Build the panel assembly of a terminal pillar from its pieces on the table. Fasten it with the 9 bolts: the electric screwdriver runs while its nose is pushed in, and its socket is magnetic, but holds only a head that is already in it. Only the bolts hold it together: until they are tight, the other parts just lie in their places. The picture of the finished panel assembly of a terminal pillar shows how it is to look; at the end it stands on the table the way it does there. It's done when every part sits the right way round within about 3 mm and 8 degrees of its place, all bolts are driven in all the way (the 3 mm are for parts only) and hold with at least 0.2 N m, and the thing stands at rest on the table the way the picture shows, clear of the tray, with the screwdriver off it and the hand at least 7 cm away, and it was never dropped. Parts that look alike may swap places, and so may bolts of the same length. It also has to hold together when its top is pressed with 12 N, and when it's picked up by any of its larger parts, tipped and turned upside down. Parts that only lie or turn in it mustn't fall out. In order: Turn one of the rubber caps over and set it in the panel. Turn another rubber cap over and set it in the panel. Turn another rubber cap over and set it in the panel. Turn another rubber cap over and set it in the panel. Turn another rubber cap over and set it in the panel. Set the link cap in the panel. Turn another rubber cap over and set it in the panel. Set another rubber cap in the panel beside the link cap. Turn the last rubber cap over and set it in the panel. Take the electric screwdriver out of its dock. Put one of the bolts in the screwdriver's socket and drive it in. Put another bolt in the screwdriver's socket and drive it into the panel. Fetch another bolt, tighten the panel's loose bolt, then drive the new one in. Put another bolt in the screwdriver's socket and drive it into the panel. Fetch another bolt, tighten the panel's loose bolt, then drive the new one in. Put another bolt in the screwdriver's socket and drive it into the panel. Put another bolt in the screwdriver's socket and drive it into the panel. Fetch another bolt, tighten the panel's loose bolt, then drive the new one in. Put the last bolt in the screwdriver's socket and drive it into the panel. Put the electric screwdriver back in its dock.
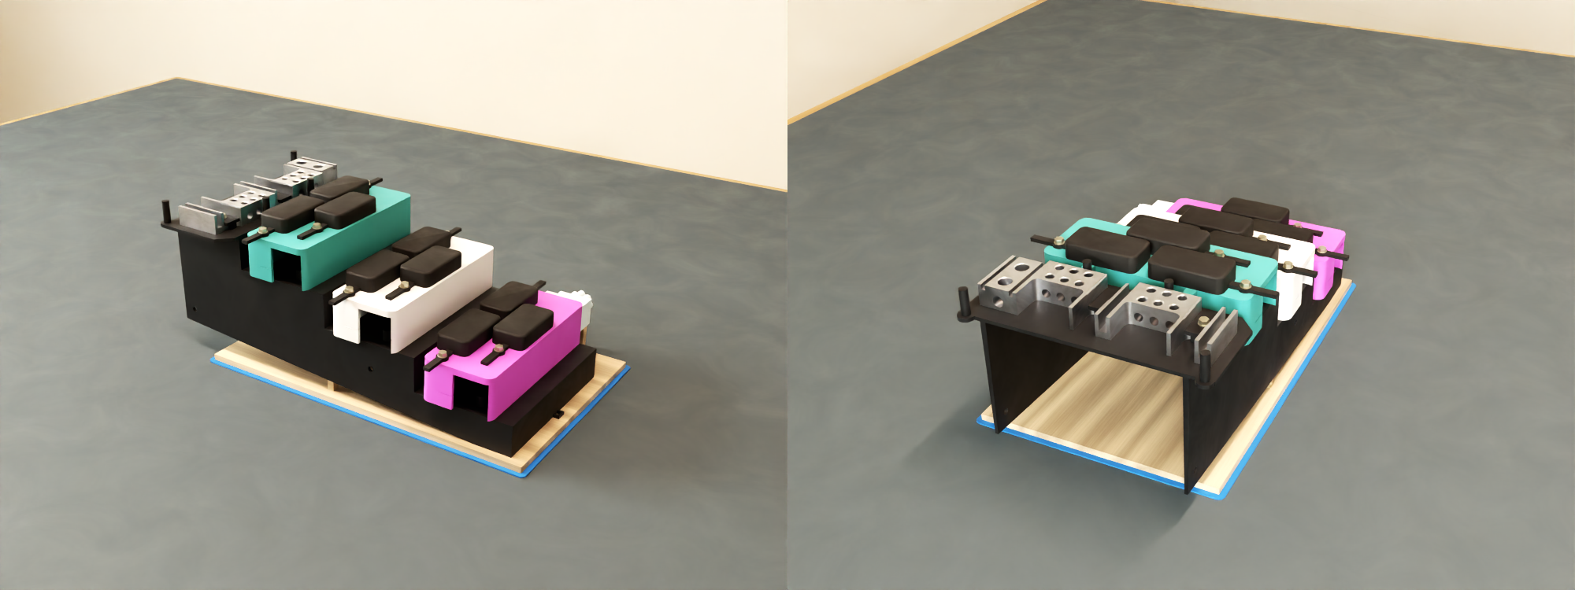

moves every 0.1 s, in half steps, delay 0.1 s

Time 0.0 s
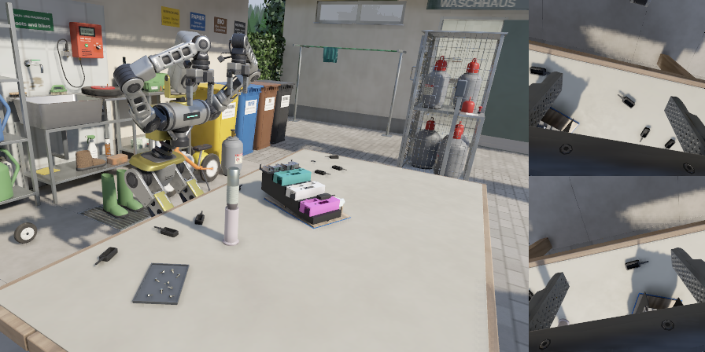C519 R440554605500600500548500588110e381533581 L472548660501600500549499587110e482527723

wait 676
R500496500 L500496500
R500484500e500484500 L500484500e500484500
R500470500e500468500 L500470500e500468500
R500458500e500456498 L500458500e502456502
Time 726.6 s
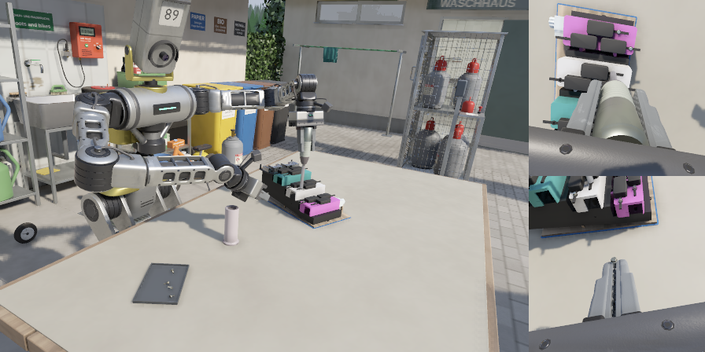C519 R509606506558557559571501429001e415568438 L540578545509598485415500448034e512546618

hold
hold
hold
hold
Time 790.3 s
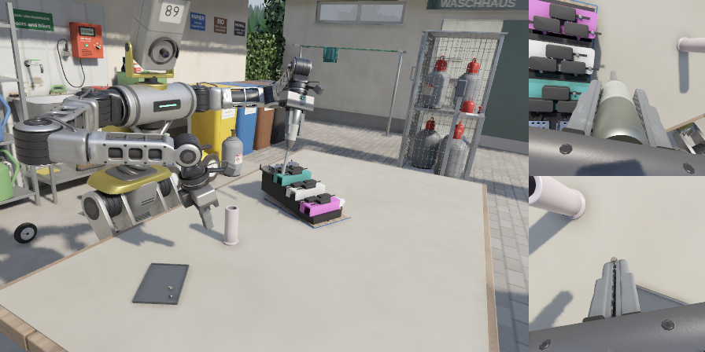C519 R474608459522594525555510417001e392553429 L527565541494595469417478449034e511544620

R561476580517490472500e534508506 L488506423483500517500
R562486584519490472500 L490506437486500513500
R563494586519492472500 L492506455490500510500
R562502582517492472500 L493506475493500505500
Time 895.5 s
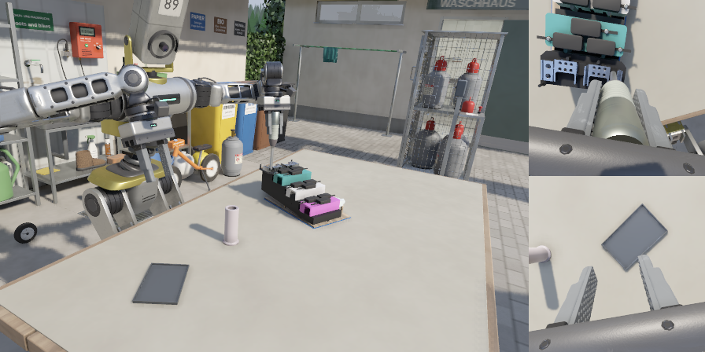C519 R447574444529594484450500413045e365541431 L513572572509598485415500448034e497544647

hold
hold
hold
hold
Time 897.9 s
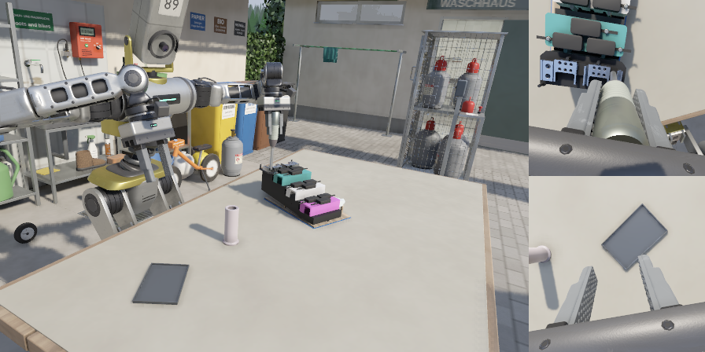C519 R447574444529594484450500413045e365541431 L513572572509598485415500448034e497544647

hold
hold
hold
hold
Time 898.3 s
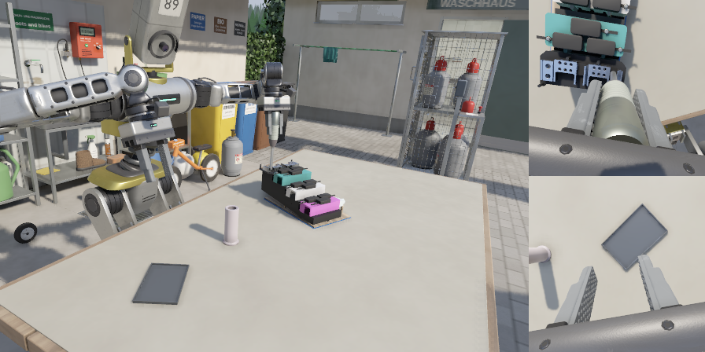C519 R447574444529594484450500413045e365541431 L513572572509598485415500448034e497544647

hold
hold
hold
hold
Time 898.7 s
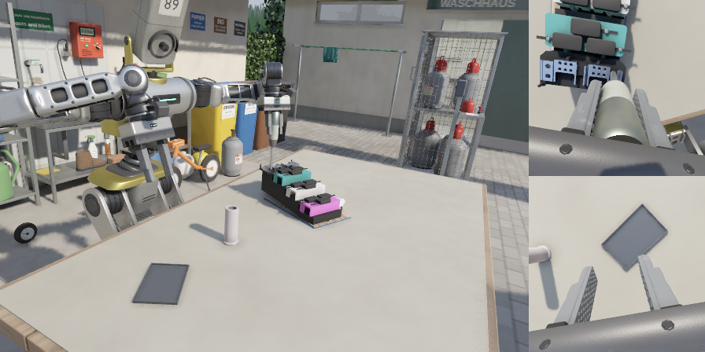C519 R447574444529594484450500413045e365541431 L513572572509598485415500448034e497544647

hold
hold
hold
hold
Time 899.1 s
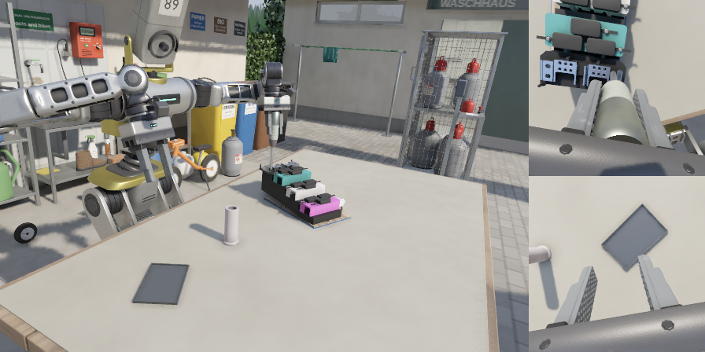C519 R447574444529594484450500413045e365541431 L513572572509598485415500448034e497544647

hold
hold
hold
hold
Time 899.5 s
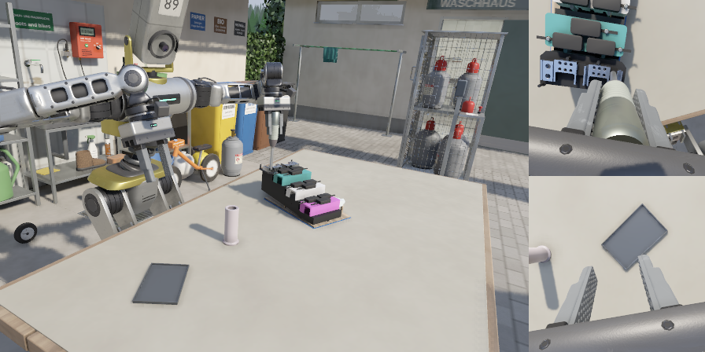C519 R447574444529594484450500413045e365541431 L513572572509598485415500448034e497544647

hold
hold
hold
hold
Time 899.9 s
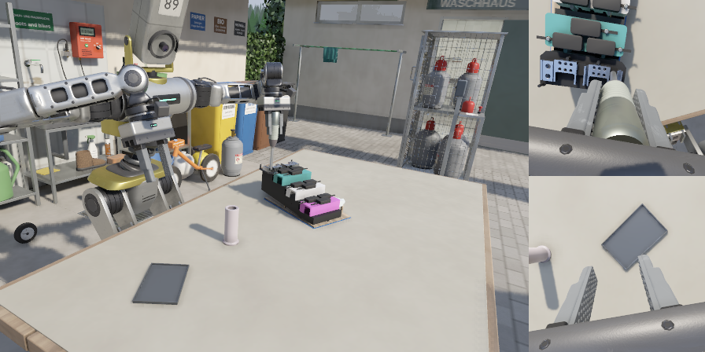C519 R447574444529594484450500413045e365541431 L513572572509598485415500448034e497544647

hold
hold
hold
hold
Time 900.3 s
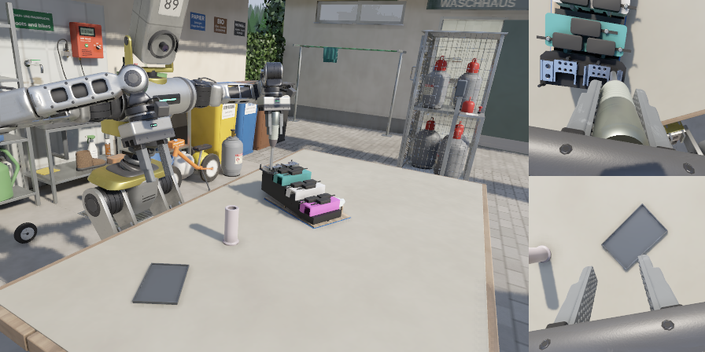C519 R447574444529594484450500413045e365541431 L513572572509598485415500448034e497544647

hold
hold
hold
hold
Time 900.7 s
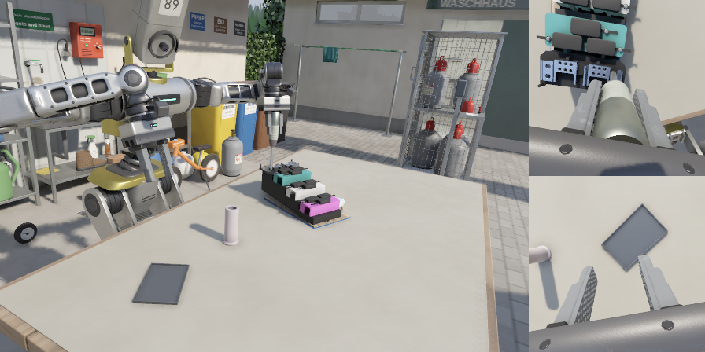C519 R447574444529594484450500413045e365541431 L513572572509598485415500448034e497544647

hold
hold
hold
hold
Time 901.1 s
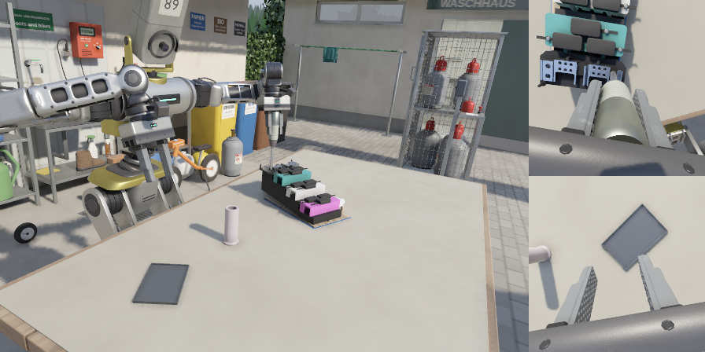C519 R447574444529594484450500413045e365541431 L513572572509598485415500448034e497544647

hold
hold
hold
hold
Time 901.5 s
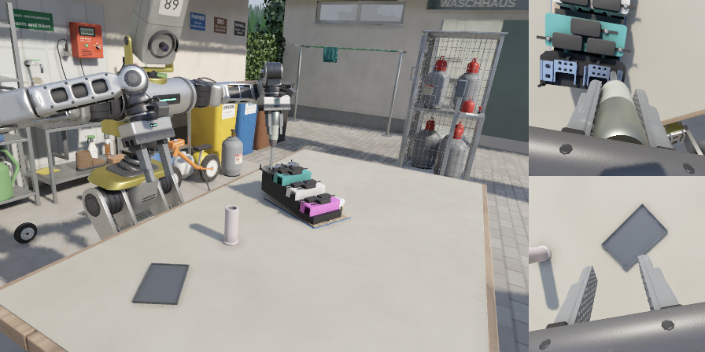C519 R447574444529594484450500413045e365541431 L513572572509598485415500448034e497544647

hold
hold
hold
hold
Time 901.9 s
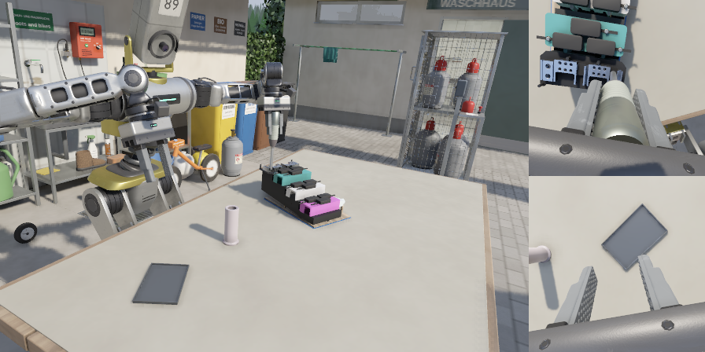C519 R447574444529594484450500413045e365541431 L513572572509598485415500448034e497544647

hold
hold
hold
hold
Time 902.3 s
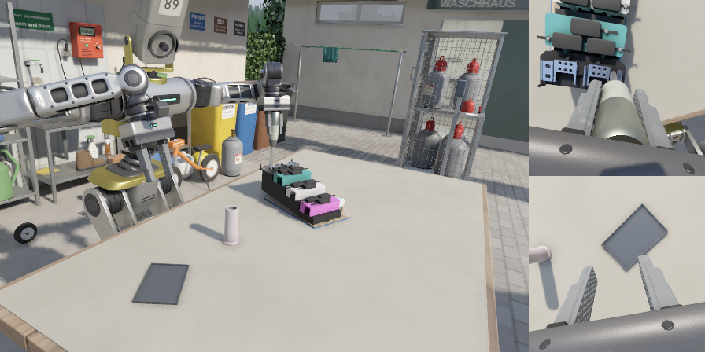C519 R447574444529594484450500413045e365541431 L513572572509598485415500448034e497544647

L502502500
L502492500
L500484500
L500478498
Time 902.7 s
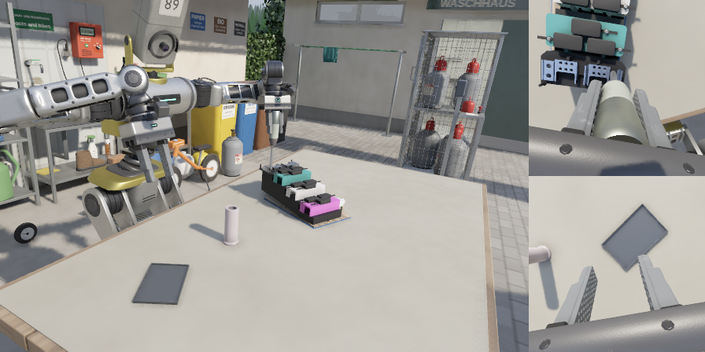C519 R447574444529594484450500413045e365542431 L514571572508598485415499448034e498544646

L497474496
L497482492500502498500
L494486481500504500500
L487484464500506500500
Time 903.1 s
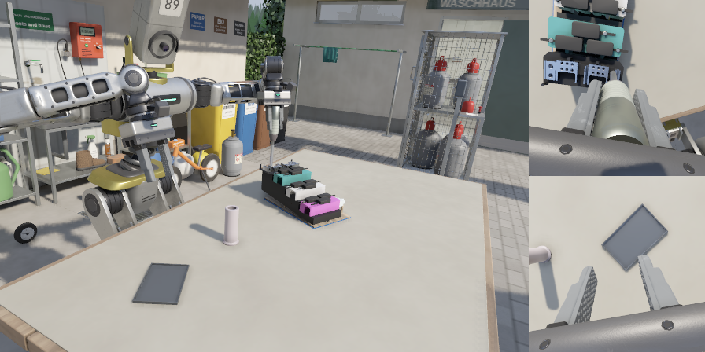C519 R447574444529594484450500413045e365541431 L513567571509598485414500449034e499543644

L481486440502510500500
L475490421502514500500e541486425
L472498412500514500500e535476423
Re500500500 L471502410500514500500
